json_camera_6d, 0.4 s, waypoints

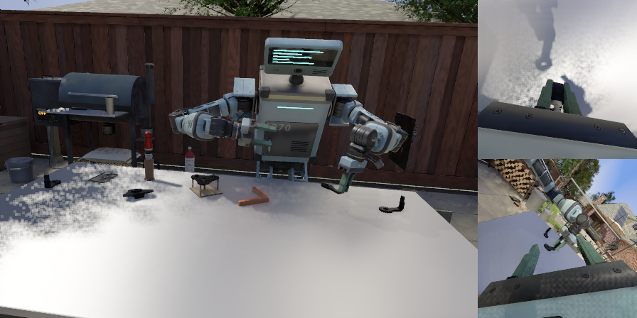R 125 -88 1246, 99 16 4, 14 -65 -75, 72. L 391 111 1179, -25 93 27, -74 0 -67, 20. Base. Camera 522, 5 -96 -28
{"right": {"position": [0.125, -0.088, 1.246], "rotation": [0.099, -0.741, 0.664, 0.136, -0.651, -0.747], "gripper": 0.072}, "left": {"position": [0.391, 0.111, 1.179], "rotation": [0.626, 0.372, -0.686, -0.738, -0.002, -0.675], "gripper": 0.020}, "base": [0.000, 0.000, 0.000]}

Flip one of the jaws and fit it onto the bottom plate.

{"right": {"position": [0.192, -0.099, 1.241], "rotation": [0.036, -0.776, 0.630, 0.038, -0.628, -0.777], "gripper": 0.072}, "left": {"position": [0.369, 0.073, 1.195], "rotation": [0.596, 0.659, -0.458, -0.485, -0.159, -0.860], "gripper": 0.000}, "base": [0.000, 0.000, 0.000]}
